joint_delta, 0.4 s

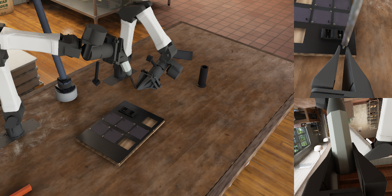R joints 48 -2 101 11 49 -17, 281 98 277, -1 96 -26, -100 -3 -6, 34. L joints -13 9 131 61 33 65, 290 183 99, -1 -86 -51, -100 2 -1, 12. Camera 1034 -653 883, -51 62 -60, 75 66 4

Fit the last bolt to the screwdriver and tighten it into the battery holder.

R500500494514500500490 L486509489523505480500
